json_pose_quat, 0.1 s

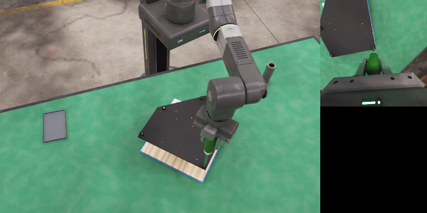R 724 -350 291, 2 -2 -100, 92 39 1, 36. Camera 996 -699 1057, -49 31 -81, 53 85 0
{"arm": {"position": [0.724, -0.350, 0.291], "rotation": [0.015, 0.550, 0.835, -0.003], "gripper": 0.036}}

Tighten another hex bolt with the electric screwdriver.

{"arm": {"position": [0.719, -0.353, 0.302], "rotation": [0.015, 0.551, 0.834, -0.001], "gripper": 0.026}}
